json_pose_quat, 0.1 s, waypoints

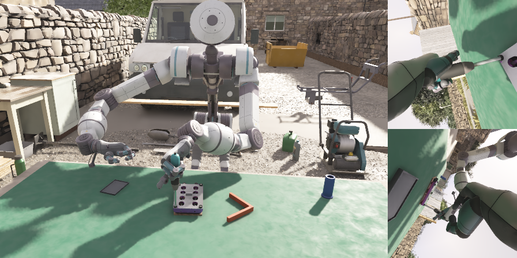R 756 -332 142, 82 57 -1, -57 82 7, 9, tips 24 37 134, 26 79 135, 9 55 93. L 969 -32 174, 78 48 -41, -54 84 -4, 0, tips 85 -118 97, 30 -38 89, 7 -40 73. Base. Camera 1878 126 689, -94 -12 -33, -13 99 0
{"right": {"position": [0.756, -0.332, 0.142], "rotation": [0.666, -0.189, 0.683, 0.233], "gripper": 0.009, "thumb": [0.024, 0.037, 0.134], "index": [0.026, 0.079, 0.135], "middle": [0.009, 0.055, 0.093]}, "left": {"position": [0.969, -0.032, 0.174], "rotation": [0.527, -0.248, 0.801, 0.138], "gripper": 0.000, "thumb": [0.085, -0.118, 0.097], "index": [0.030, -0.038, 0.089], "middle": [0.007, -0.040, 0.073]}, "base": [0.000, 0.000, 0.000]}

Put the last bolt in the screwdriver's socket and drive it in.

{"right": {"position": [0.757, -0.333, 0.141], "thumb": [0.025, 0.037, 0.134]}, "left": {"position": [0.969, -0.032, 0.170], "rotation": [0.531, -0.246, 0.799, 0.142], "thumb": [0.083, -0.118, 0.098], "index": [0.031, -0.039, 0.083], "middle": [0.007, -0.045, 0.072]}}
